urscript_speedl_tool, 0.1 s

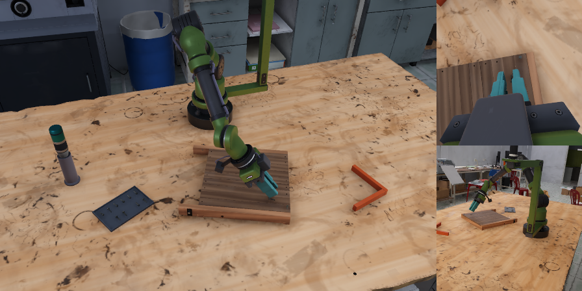R 148 783 759, 59 81 -6, -10 0 -99, 15. Camera 857, 0 64 77, 100 0 0

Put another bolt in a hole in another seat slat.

speedl(in_tool([-0.021, -0.002, 0.024, -0.15, 0.27, 0.10]), a=5)
rq_move(223)
